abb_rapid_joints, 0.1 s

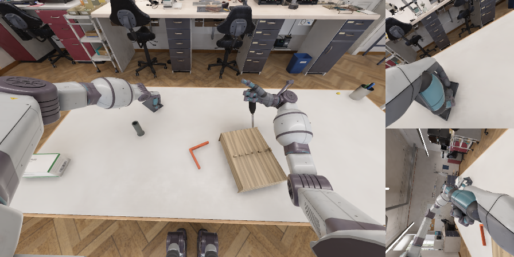R joints 45 27 -2 74 123 -100 38, 652 -246 303, -62 71 34, 65 70 -29, 0, tips 86 116 98, 31 45 89, 7 37 75. L joints 96 37 -114 65 62 -27 57, 892 281 5, -1 -9 -100, -100 -2 1, 2, tips 24 -42 133, 27 -75 136, 9 -55 93. Torso joints 513. Base. Camera 166 1 714, 59 1 -81, 2 -100 0
T_ROB_R: MoveAbsJ [44.6,26.5,-1.9,73.6,122.7,-100.3,37.9], vmax, fine, tool0;
T_ROB_R: g_MoveTo 0.0;
T_ROB_R: Set_thumb [86.1,116.2,98.0];
T_ROB_R: Set_index [30.9,44.9,89.1];
T_ROB_R: Set_middle [6.8,37.2,75.0];
T_ROB_L: MoveAbsJ [96.1,36.9,-114.2,65.4,61.7,-26.7,57.4], vmax, fine, tool0;
T_ROB_L: g_MoveTo 1.9;
T_ROB_L: Set_thumb [24.2,-42.3,133.3];
T_ROB_L: Set_index [26.9,-74.5,135.5];
T_ROB_L: Set_middle [8.5,-54.6,93.1];
Set_torso [512.5];
Set_base [0.0,0.0,0.0];

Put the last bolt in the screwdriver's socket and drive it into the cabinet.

T_ROB_R: MoveAbsJ [44.6,26.7,-1.9,73.8,122.5,-100.2,37.9], vmax, fine, tool0;
T_ROB_R: Set_thumb [83.0,118.4,98.7];
T_ROB_R: Set_index [32.0,46.3,83.7];
T_ROB_R: Set_middle [7.7,41.0,72.5];
T_ROB_L: MoveAbsJ [95.6,36.7,-114.1,64.9,61.6,-26.4,57.3], vmax, fine, tool0;
T_ROB_L: g_MoveTo 1.7;
T_ROB_L: Set_thumb [24.2,-42.1,133.3];
T_ROB_L: Set_index [26.9,-74.6,135.5];
T_ROB_L: Set_middle [8.5,-55.0,92.7];
Set_base [-0.1,-0.1,0.0];
